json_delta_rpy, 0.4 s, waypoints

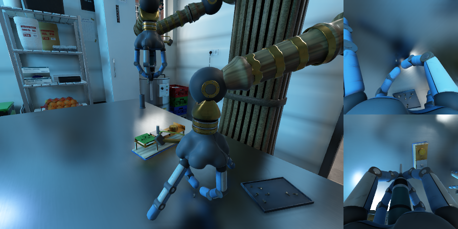R 579 -135 287, -1 -3 -100, 70 72 -3, 21, tips 0 -21 175, 21 -1 173, 1 20 175, -20 -1 174. L 675 289 14, 0 0 -100, 0 -100 0, 10, tips 0 15 162, 146 0 157, 0 -14 163, -146 0 157. Base. Camera 945 519 345, -57 -76 -32, -80 60 1

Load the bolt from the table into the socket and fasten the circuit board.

{"right": {"position": {"x": -0.2, "y": -0.1, "z": 1.3}, "grip": 0.03, "thumb": {"thumb_x": -1.0, "thumb_y": 23.0, "thumb_z": -16.0}, "index": {"index_x": -27.0, "index_y": -1.9, "index_z": -18.0}, "middle": {"middle_x": 1.1, "middle_y": -26.9, "middle_z": -17.9}, "ring": {"ring_x": 29.0, "ring_y": -3.9, "ring_z": -20.0}}, "left": {"position": {"x": 15.5, "y": -1.2, "z": -2.1}, "grip": 0.07, "thumb": {"thumb_x": 0.0, "thumb_y": 2.0, "thumb_z": 0.0}, "index": {"index_x": 0.0, "index_y": 0.0, "index_z": 0.2}, "middle": {"middle_x": 0.0, "middle_y": -2.0, "middle_z": 0.0}, "ring": {"ring_x": 0.5, "ring_y": 0.0, "ring_z": 0.3}}}
